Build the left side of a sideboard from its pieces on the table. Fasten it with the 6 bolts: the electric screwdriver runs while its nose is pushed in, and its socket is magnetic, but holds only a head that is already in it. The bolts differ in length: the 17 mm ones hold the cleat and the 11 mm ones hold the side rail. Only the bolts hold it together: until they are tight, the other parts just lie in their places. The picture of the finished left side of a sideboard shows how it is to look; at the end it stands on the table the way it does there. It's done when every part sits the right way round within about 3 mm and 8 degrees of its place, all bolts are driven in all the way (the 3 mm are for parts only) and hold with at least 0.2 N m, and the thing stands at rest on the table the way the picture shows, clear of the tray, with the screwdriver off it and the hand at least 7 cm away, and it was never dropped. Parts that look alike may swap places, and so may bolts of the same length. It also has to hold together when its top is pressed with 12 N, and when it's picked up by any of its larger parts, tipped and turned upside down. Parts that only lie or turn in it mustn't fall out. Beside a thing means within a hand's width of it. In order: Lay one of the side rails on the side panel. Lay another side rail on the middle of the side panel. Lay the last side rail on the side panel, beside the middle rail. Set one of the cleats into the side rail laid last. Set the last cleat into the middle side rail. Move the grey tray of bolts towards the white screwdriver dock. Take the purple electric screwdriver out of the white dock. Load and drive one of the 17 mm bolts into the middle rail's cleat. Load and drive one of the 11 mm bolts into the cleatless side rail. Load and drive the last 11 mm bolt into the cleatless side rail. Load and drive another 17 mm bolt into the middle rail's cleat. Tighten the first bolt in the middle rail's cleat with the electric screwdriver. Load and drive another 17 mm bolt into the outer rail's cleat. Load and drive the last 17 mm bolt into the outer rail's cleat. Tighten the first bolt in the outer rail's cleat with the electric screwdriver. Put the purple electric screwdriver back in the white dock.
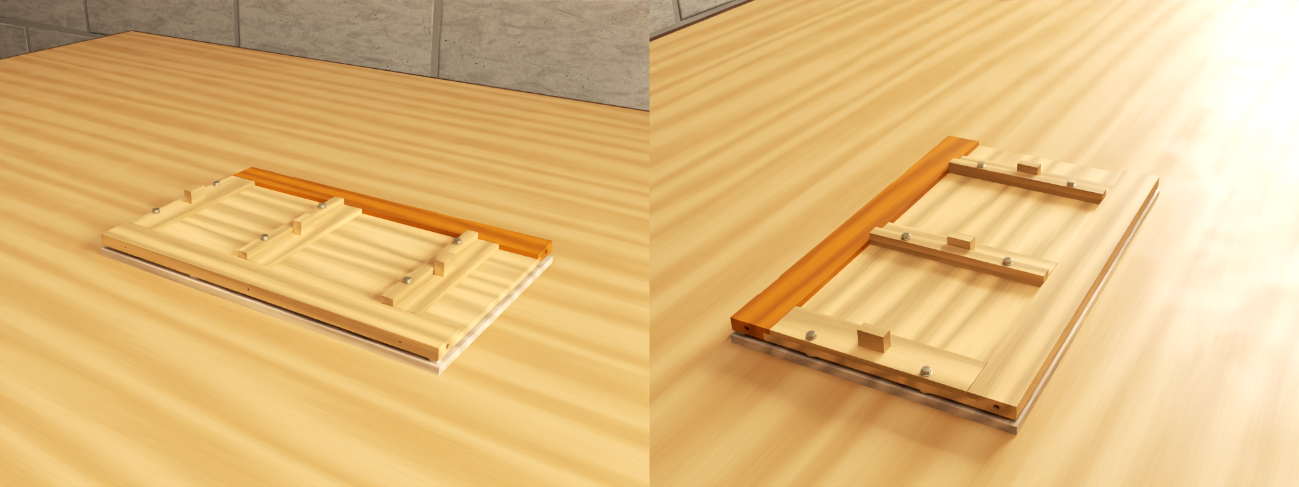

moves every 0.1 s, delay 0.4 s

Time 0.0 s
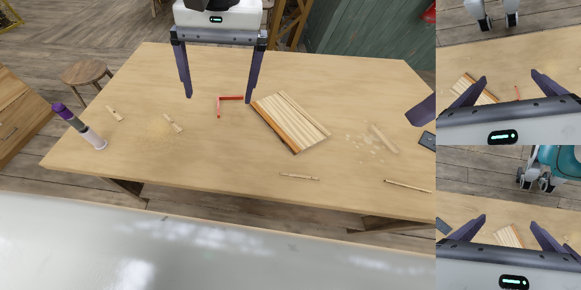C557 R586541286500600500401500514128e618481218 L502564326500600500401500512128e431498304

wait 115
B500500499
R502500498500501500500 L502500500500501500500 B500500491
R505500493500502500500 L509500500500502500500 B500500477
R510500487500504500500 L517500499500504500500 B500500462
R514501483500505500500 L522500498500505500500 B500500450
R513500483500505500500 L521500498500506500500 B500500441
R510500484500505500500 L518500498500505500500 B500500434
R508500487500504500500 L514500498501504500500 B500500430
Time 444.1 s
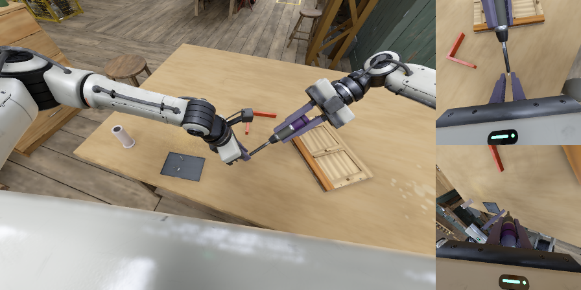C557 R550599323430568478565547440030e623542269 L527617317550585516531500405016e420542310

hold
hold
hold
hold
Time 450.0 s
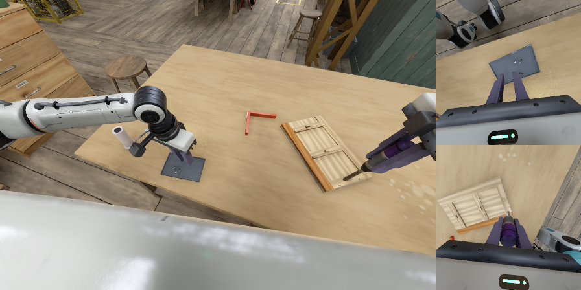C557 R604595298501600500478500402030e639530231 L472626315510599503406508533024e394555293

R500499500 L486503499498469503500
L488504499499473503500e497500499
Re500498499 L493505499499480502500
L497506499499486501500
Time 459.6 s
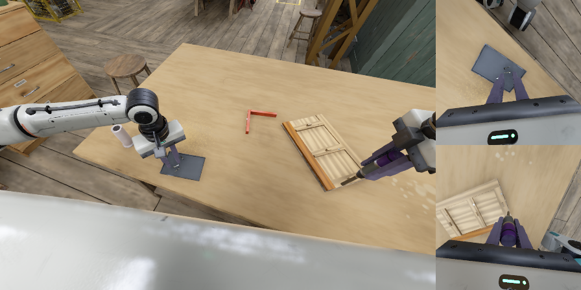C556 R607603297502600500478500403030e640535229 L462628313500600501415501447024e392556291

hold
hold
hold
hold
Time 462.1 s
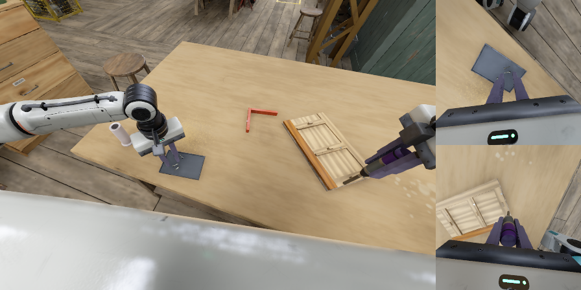C557 R608600297499600500478500403030e639542228 L462625313500600501415501447024e391555291

R515503496502500516500
R512502497501500513500
R507500498500500507500
R503497499500499503500
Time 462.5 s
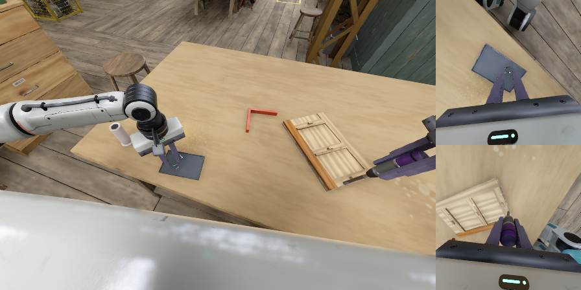C557 R615601296474597504478498403030e640537218 L462625313500600501415501447024e391555291

R501494499
R500493500500500500500
R500493501
R500493501
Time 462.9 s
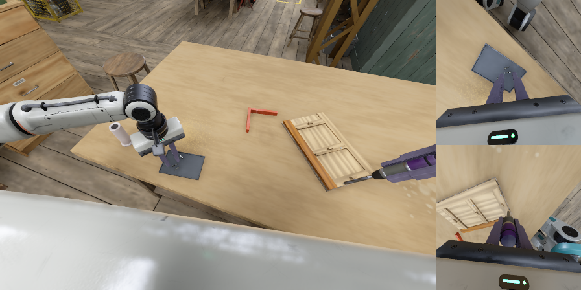C557 R618601295461592505479496402030e640536216 L462625313500600501415501447024e391555291

R500493501
R500494500
R500497500
hold
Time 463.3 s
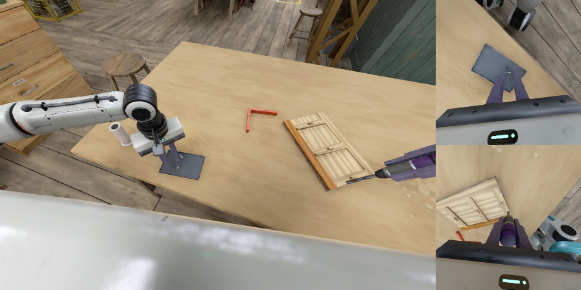C557 R618598295461592505479496402030e640535217 L462625313500600501415501447024e391555291

hold
hold
hold
hold
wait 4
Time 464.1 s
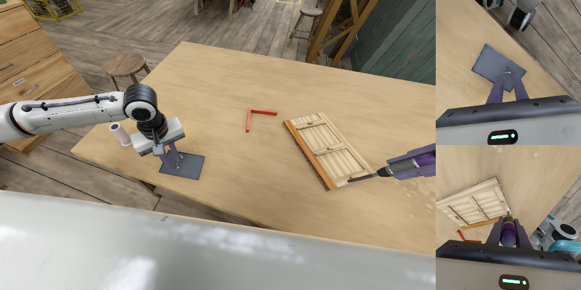C557 R618597295461592505479496402030e640535217 L462625313500600501415501447024e391555291

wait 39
L501503500500499500500
L501505500500498500500
L501506500500498500500
L502507500500498500500
L502507500
L500506501500499500500
L499505501
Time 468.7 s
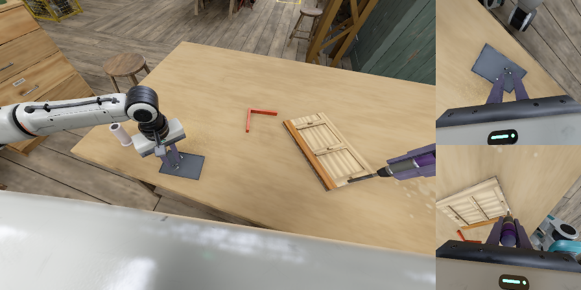C557 R618597295461592505479496402030e640535217 L462627313500600501416501445024e392556291

L500505500
L500505500
L500504500
L500503500
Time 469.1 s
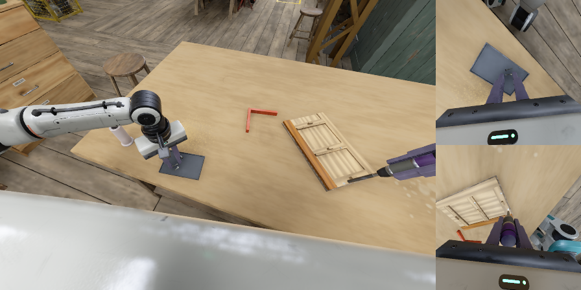C557 R618597295461592505479496402030e640535217 L463630314500600500417500444024e392557291

L501502500
L501502500
L500500500
hold
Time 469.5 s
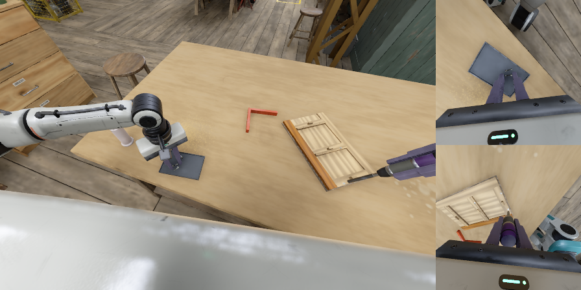C557 R618597295461592505479496402030e640535217 L463631314500600500417500444024e392558291

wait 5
L500500500500500500496
hold
L500500500500500500496
hold
L500500500500500500496
hold
hold
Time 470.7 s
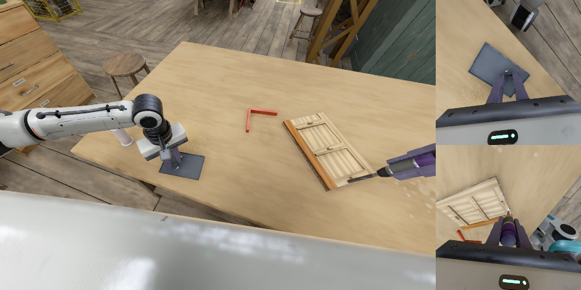C557 R618597295461592505479496402029e640535217 L463632314500600500417500444024e392558291

L500500500500500500496
L500500500500500500505
hold
L500499500
L500495500
L500492501
L499495505
L497500507
L498505505
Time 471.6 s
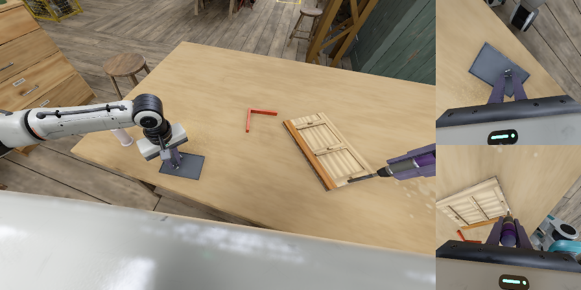C557 R618597295461592505479496402029e640535217 L463631314500600500417500444020e392558291

L499506503
L500504501
L500502500500500500515
L500501500500500500505
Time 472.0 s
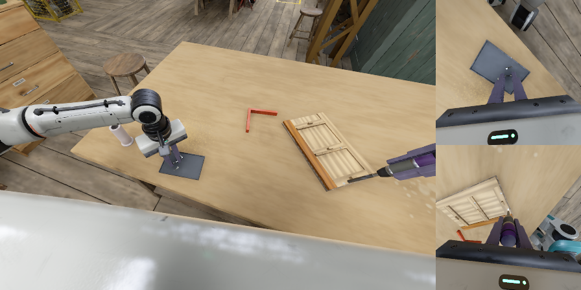C557 R618597295461592505479496402029e640535217 L462630316500600500417500444020e392557291

L500500500
hold
hold
L500500500500500500496
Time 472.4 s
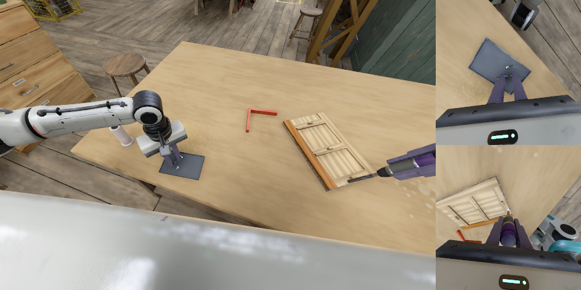C557 R618597295461592505479496402029e640535217 L462631316500600500417500444020e393558291

hold
hold
hold
L500500500500500499495
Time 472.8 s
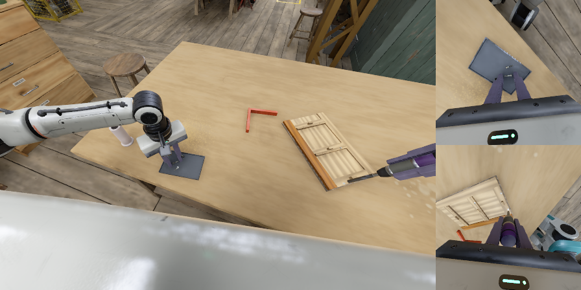C557 R618597295461592505479496402029e640535217 L462631316500600500417500444025e393558291

L500500500500500499496
hold
L500500500500500501496
hold
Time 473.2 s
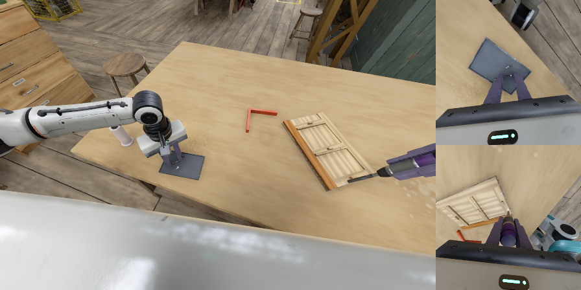C557 R618597295461592505479496402029e640535217 L462631316500600500417500444031e392558291

hold
hold
hold
hold
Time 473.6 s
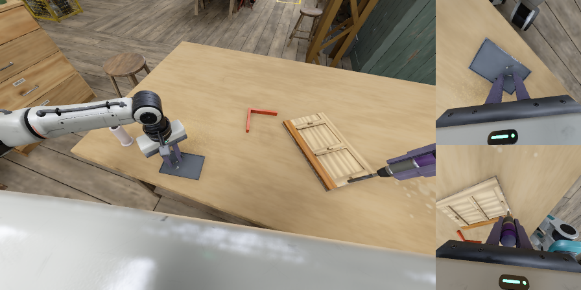C557 R618597295461592505479496402029e640535217 L462631316500600500417500444027e393558291

L500499500500500499503
hold
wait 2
L500501499500500501496
hold
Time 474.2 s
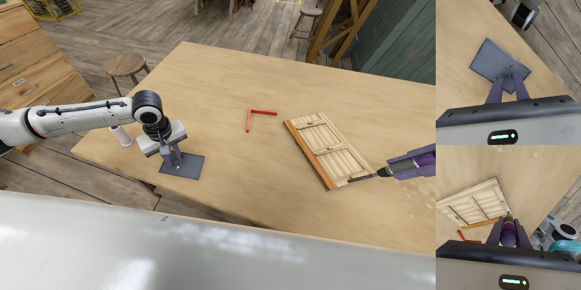C557 R618597295461592505479496402029e640535217 L462631316501600500417501444027e392558291

R500497500 L500497500500501500496
R500493500 L500490500500504500500
R500489499 L500488499500511500500
R501485499500500499500 L500491499500521500500
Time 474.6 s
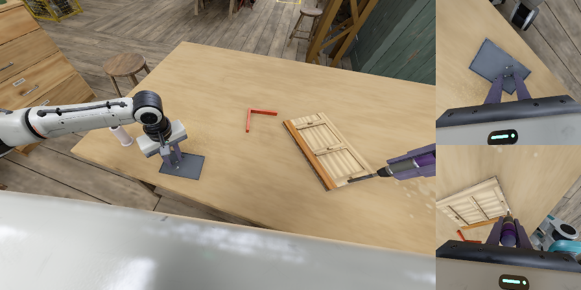C557 R618597295461592505479496402029e640535217 L462631316500600500417500444030e393558291

R500481501499500495500 L500494500499529500496
R498478501498500490500 L500495500499533500500
R499478501498499487500 L501495500500533500496
R503480501498499486500 L502494500500533500500e501492503
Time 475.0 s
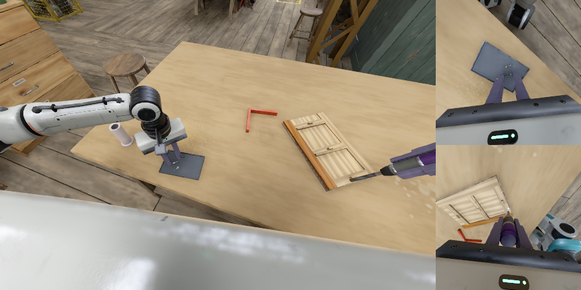C557 R618593295462592505478496402029e640535217 L462627316500600500408500460026e392556291

R505484501498500487500 L503495500500534500496
R506487500499500489500 L503496500500534500500
R505489499499500490500 L503497500499533500496
R504491499499500492500 L502498500500532500500
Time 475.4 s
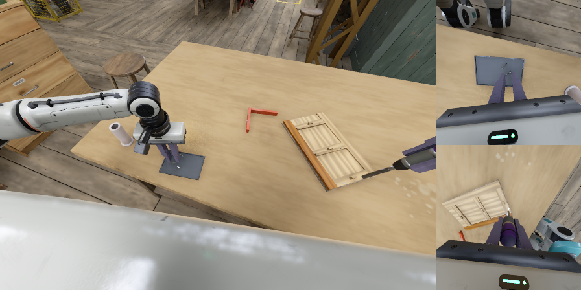C557 R619584295480598502478498402029e640537221 L462625316500600499400500510018e393554292

R503494499499500494500 L502499500500530500500
R502495499499500495500 L501500500500526500500
R501496499 L500502500500521500500
L499504500500514500500
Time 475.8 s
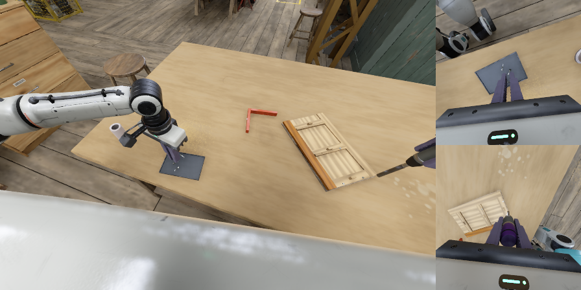C557 R621579295495600501478500402029e640538226 L463624317500600499418500557010e394553294

L500503500500508500500
hold
hold
hold
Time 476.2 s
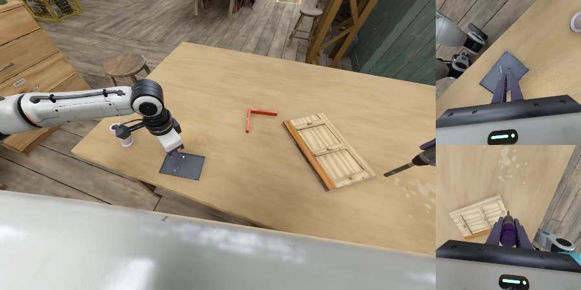C557 R621578295500600500478500402030e640539227 L464625317500600499441500581010e394552294

hold
hold
hold
hold
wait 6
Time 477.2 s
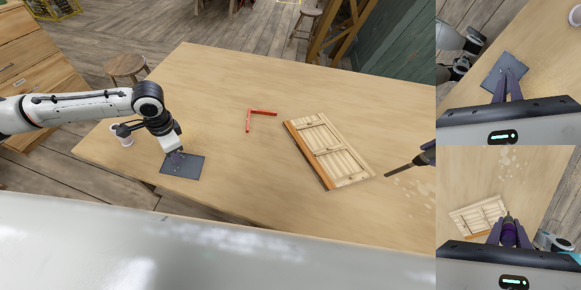C557 R622578295500600500478500402029e640539227 L464625317500600499443500582010e394552294

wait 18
L500502500500502500500
L500504501500504500500
L500505502500506500500
L500506502500506499500
L500506501500506499500
L500506500500505500500
L500506499500504500500
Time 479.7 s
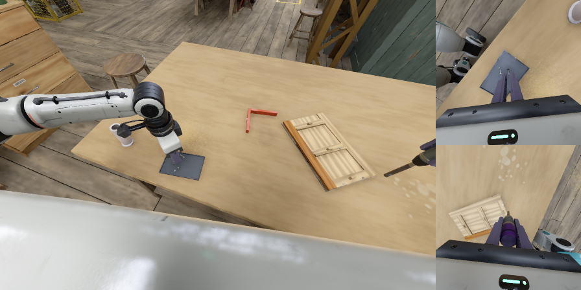C557 R622578295500600500478500402029e640539227 L464627318499600499448500585010e394553294

L500506499500503500500e500499501
L500506500
L500505500
L500504499
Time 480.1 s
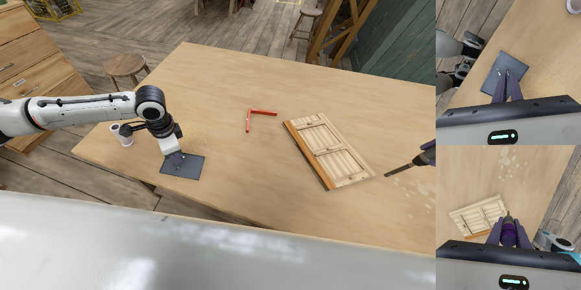C557 R622578295500600500478500402029e640539227 L464629318500600499455501589010e394554294

hold
L500502500
hold
L500502500
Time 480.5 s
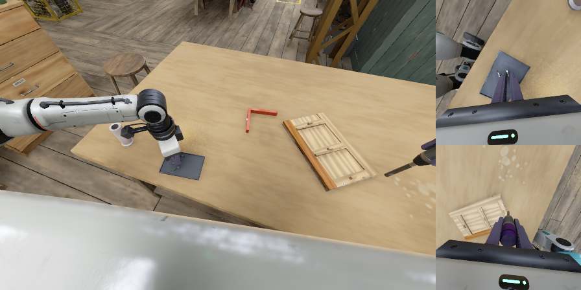C557 R622578295500600500478500402029e640539227 L464631318500600499456501590010e395554294

hold
L500500500
hold
hold
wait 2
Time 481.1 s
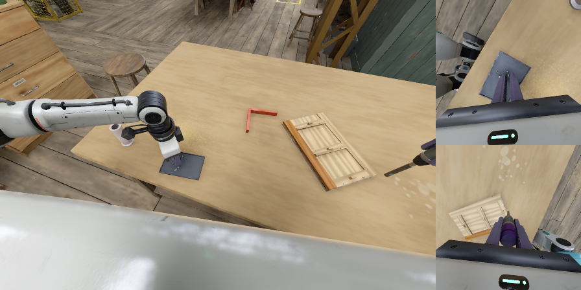C557 R621578295500600500478500402029e640539227 L464632318500600499456501590010e395554294

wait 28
L500500500501500500491
hold
L500501500500500500500
hold
hold
hold
hold
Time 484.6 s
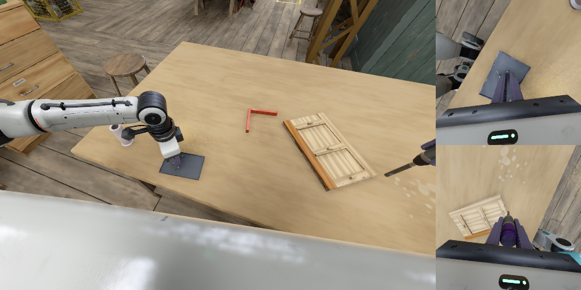C557 R622578295500600500478500402029e640539227 L464632318500600500456500590010e394554294

hold
R499499500 L500500500
R495498501501496501500 L500494500500499499500
R491498503501491503500 L501487501499496498500
R487498503502486505500 L506481500497487495500
R482498504504480506500 L514478500495478492500
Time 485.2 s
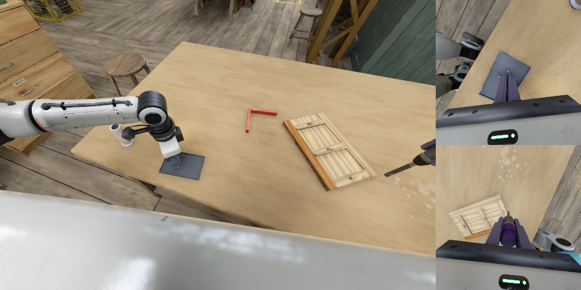C557 R621578295500600500478500402029e640539227 L464632318500600500456500590002e395554294

R478496506506476507500 L526482499493473491500
R476495508507473507500 L538489500491471490500
R474497508509472507500 L543493499489470490500
R473499506510473507500 L542494499488470491500
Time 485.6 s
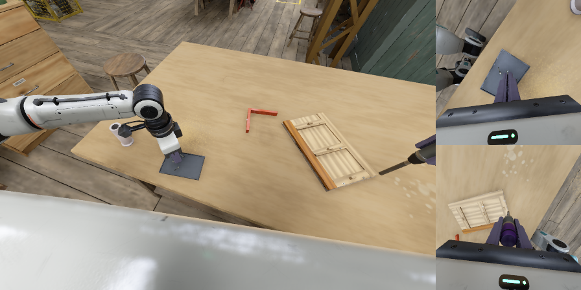C557 R617577296494600502495502400030e640539227 L466626318506600497443506582002e393552293

R474499505510473507500 L543494499487470491500e515508508
R475498506511473506500 L544494499486471491500
R474499507512473506500 L544494500485472492500
R474500507513473505500 L543494501483472493500
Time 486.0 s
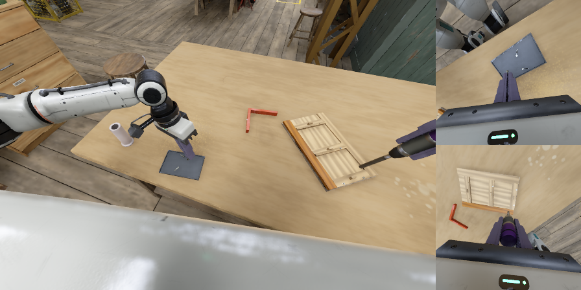C557 R606576298481598509535515407029e640539226 L482621317523597489416526547002e399556297

R475500507514474505500 L543495500482473494500
R475500507515474505500 L544496499481474494500
R474501507516475504500 L545496500480474494500
R474500507517476503500 L544495500478475495500e522512503
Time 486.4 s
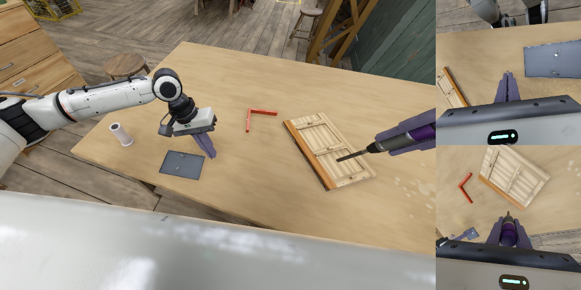C557 R595576301467593514567534434029e640539225 L502618317541589482409542499002e408560300

R475499506517477503500 L543494501477476495500
R476501506516479503500 L543494501476477496500
R479503506514483502500 L541495500476479496500
R484503504511486501500 L537495500477481497500
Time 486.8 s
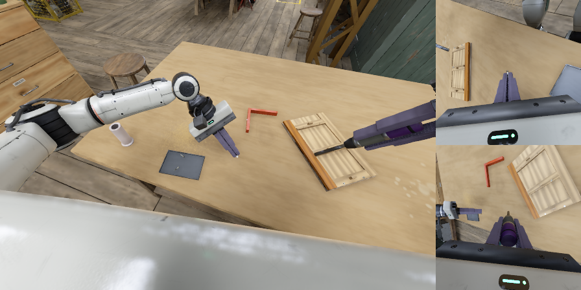C557 R583577304455587520583549474029e640540224 L522616317557578476423541451002e418566303

R489504503508491501500 L528491499479484498500
R492505502504496501500 L520487497483488498500
R496504501 L513488496489493498500
L509489496495496499500
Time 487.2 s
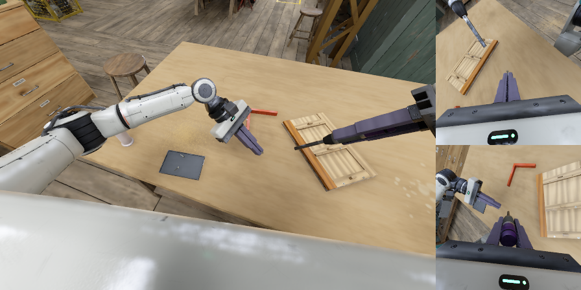C557 R574578307445580524584554511029e640542224 L541613317570564470447519417002e429573303

R500499500 L505494498
L501498499500500500500
hold
hold
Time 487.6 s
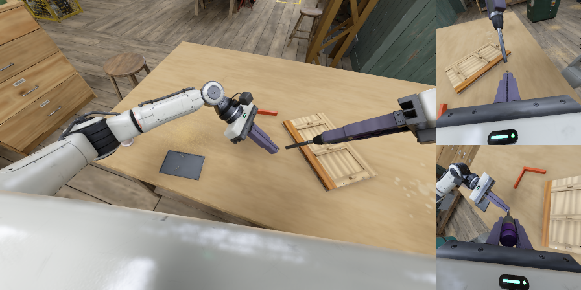C557 R571580308443578525582554519029e640542225 L550608316577555468462500408002e433574302

L500500500
hold
hold
hold
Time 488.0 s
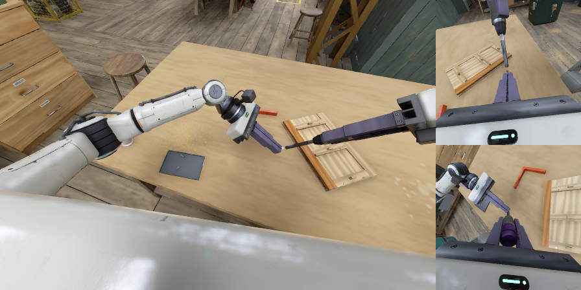C557 R571580308443578525582554519029e640542225 L550607316577555468462500407002e433574302

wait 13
L500499500
L502497499
L503496499e501496502
L504496499500500499500
R500500501 L503496499
L502496499
L502497499
L503497498
